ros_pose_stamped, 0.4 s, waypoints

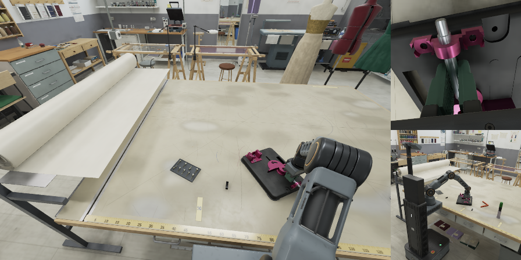R 517 -264 812, -1 0 -100, -45 90 0, 10. Base. Camera 25 174 1502, 76 7 -64, 9 -100 0
pose: {position: {x: 0.5166, y: -0.2645, z: 0.8117}, orientation: {x: 0.229, y: -0.973, z: -0.001, w: 0.002}}
gripper: {position: 0.0098}
base: {forward: 0.0000, left: 0.0000, turn_left: 0.000}

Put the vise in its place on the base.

pose: {position: {x: 0.5175, y: -0.2657, z: 0.8109}, orientation: {x: 0.230, y: -0.973, z: 0.000, w: -0.002}}
gripper: {position: 0.0057}
